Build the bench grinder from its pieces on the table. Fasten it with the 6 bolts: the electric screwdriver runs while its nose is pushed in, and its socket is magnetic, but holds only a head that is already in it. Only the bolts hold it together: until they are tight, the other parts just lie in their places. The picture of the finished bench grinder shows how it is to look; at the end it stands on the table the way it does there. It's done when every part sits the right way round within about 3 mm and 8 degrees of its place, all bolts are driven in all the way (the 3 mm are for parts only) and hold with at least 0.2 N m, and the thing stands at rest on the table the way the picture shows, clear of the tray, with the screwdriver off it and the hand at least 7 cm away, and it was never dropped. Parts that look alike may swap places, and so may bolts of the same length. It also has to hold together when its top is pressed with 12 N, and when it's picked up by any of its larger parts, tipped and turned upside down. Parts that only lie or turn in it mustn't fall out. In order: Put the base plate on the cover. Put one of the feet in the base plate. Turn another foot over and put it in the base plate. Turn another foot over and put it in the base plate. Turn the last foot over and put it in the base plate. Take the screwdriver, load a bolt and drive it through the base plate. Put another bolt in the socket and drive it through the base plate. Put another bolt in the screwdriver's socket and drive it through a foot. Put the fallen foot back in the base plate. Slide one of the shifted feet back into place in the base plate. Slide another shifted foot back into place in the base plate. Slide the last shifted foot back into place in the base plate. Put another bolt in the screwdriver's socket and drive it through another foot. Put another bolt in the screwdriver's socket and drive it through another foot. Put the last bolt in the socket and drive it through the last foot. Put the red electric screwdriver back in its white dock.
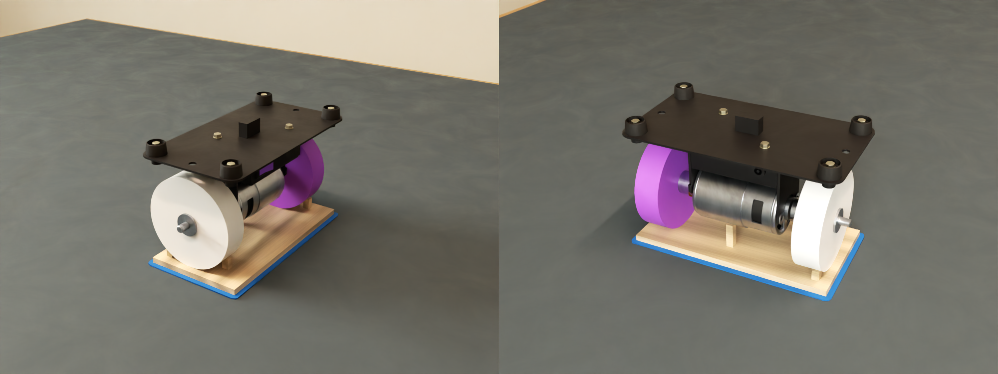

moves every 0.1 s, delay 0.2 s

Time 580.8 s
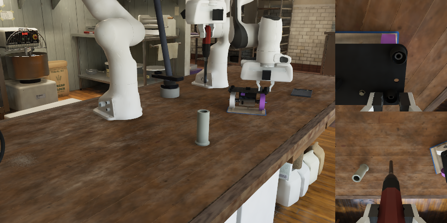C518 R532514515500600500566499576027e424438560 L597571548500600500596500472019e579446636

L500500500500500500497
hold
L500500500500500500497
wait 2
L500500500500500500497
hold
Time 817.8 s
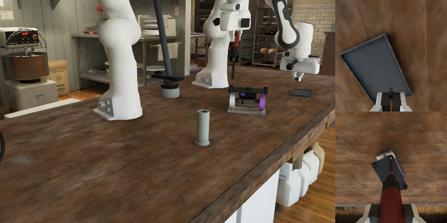C518 R569522570500600501565499576027e457431553 L668578635495600493437503577002e601439664

L466491471486497514500
L466492472485497516500
L468493472483497517500
L469493473482497518500
L471493474481497519500
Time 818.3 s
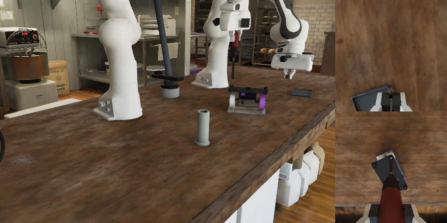C518 R569522570500600501565499576027e457431553 L649573619475592470431505572002e594436667

L472494474481498519500
L472495474481498520500
L472495473481498520500
L472495473481498520500
L472495473481499519500
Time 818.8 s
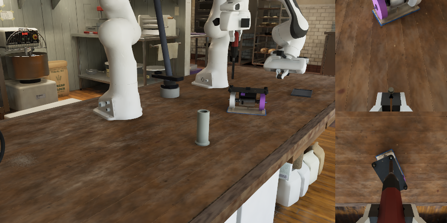C518 R569522570501600501565499576027e457431553 L633569605451566443426504568002e598437665

L472497474482499518500
L474498475484499516500
L479499477488499512500
L484500481492499508500
L488500485
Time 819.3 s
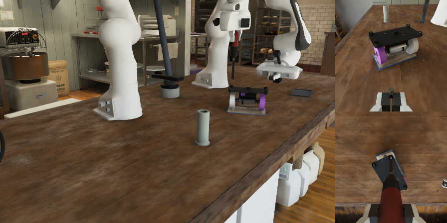C518 R569522570501600501565499576027e457431553 L618567591437527427424501565002e609444659

L491500490
L496500494
hold
hold
hold
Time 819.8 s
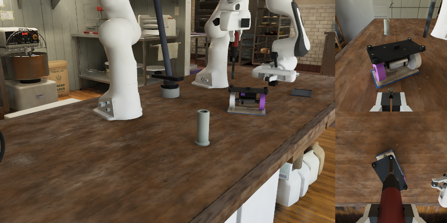C518 R569522570500600501565499576027e457431553 L612567584436517425424500565002e612447656

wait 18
R504498502
R510497504500501500500
R520494507500503500500
R531490509500505500500
R540484512500508500500
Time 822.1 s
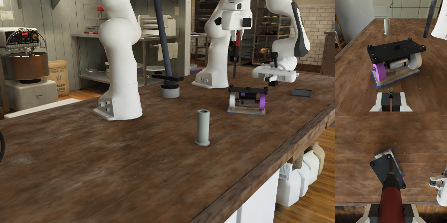C518 R572521571500600500566499575027e459431553 L612567584436517425424500565002e612447656

R544480515500510500500
R545479516501510499500
R545480516501511499500
R546485515500511499500
R546492515500510499500
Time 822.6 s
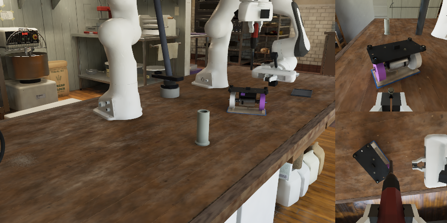C518 R594512578500600500578500563027e478434549 L612567584436517425424500565002e612447656

R537507512500508499500
R524520509500506499500
R511524505
R503517502501501499500
R499508501
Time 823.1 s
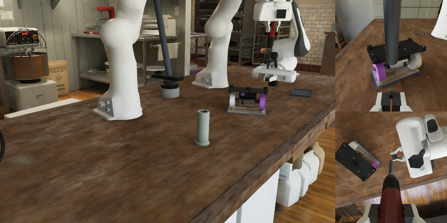C518 R612515584500600500587500550027e498444548 L612567584436517425424500565002e612447656

hold
hold
hold
R500499500
hold
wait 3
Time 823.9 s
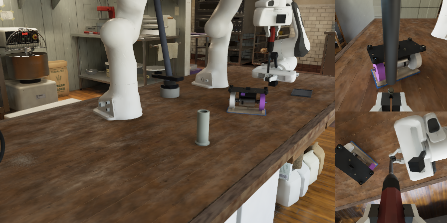C518 R612518585501600501587499549027e499445548 L612567584436517425424500565002e612447656

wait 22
R500501500
R500503500500499500500
R500506500
R500507500500498500500
R500507500 L500499500
R500505500
R500503500
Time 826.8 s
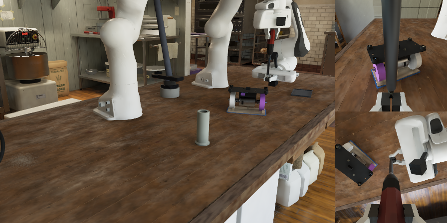C518 R612521585501600501586499551027e500445548 L612567584436517425424500565002e612447656

hold
R500501500
hold
R500502500
hold
R500502500
R500503499
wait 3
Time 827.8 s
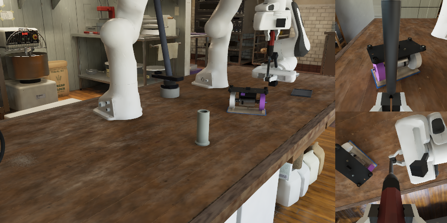C518 R612522585501600501586499551027e500446547 L612567584436517425424500565002e612447656

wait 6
R499503500
hold
hold
R500502500
L500499500
hold
hold
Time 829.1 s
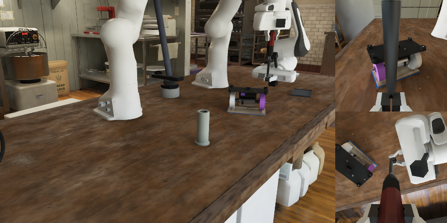C518 R612522585501600501586499551027e500446547 L612567584436517425424500565002e612447656

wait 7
R500500500
R500498500
hold
hold
R499500499
hold
R500501500
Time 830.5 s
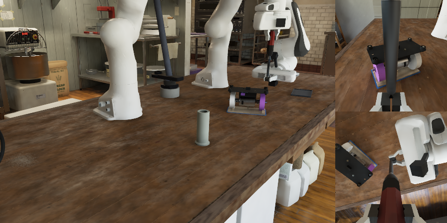C518 R612522585501600501586499551027e500445547 L612567584436517425424500565002e612447656

hold
hold
R500500500
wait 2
R500500500
R500501500
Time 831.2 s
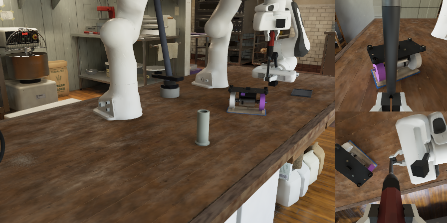C518 R612523584501600501586499551027e500445547 L612567584436517425424500565002e612447656

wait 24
L500500500500500500509
hold
hold
hold
hold
hold
hold
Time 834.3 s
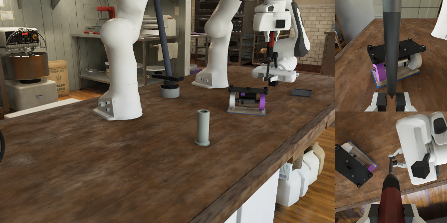C518 R612523584501600501586499551027e500446547 L612567584436517425424500565011e612447656

hold
L501499502
L505499506
R500497500 L511498512
R500493500 L518497519
R499487496500498500500 L523497525
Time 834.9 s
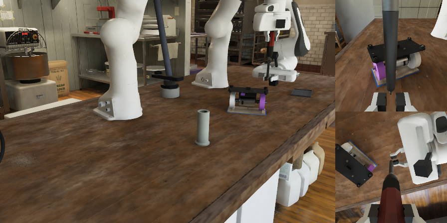C518 R612523584501600501586499551027e500446547 L613567586436517425424500565011e612447656

R496482489500495500500 L525499528
R493482478500491500500 L521501524
R489487466500488500500 L515501517
R487495459500487501500 L508501510
R487503459499487501500
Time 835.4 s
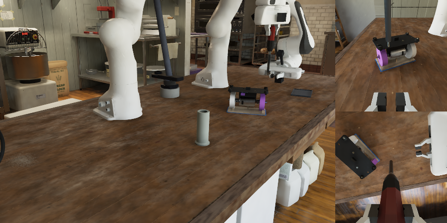C518 R610516578501600501580499560027e496443546 L624566598436517425424500565011e615447661

R489511467499488501500
R491517478500492500500
R494519488500495500500 L500500500
R497515496
R499510499
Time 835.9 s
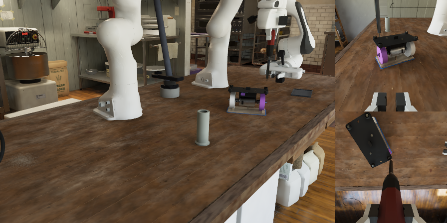C518 R604521561500600501566499575027e489439543 L626566600436517425424500565011e616447662

hold
hold
hold
hold
hold
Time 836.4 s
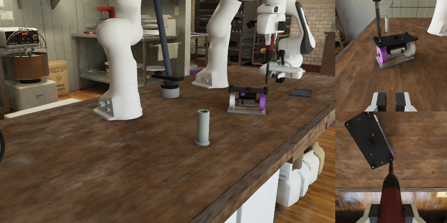C518 R604525561500600500565499576027e490439543 L626566600436517425424500565011e616447662

hold
hold
hold
hold
hold
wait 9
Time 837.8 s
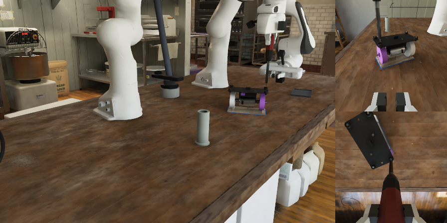C518 R604525561501600500565499576027e490439543 L626566600436517425424500565011e616447662

hold
hold
hold
hold
hold
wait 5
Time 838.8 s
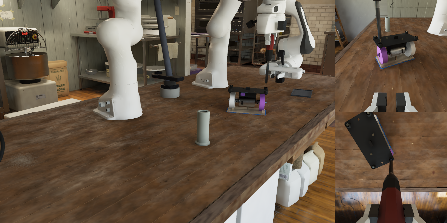C518 R604525561501600500565499576027e490439543 L626566600436517425424500565011e616447662

hold
hold
hold
hold
hold
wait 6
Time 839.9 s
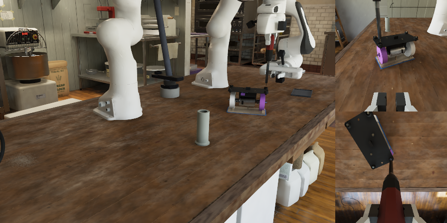C518 R604525561501600500565499576027e490439543 L626566600436517425424500565011e616447662

hold
hold
hold
hold
hold
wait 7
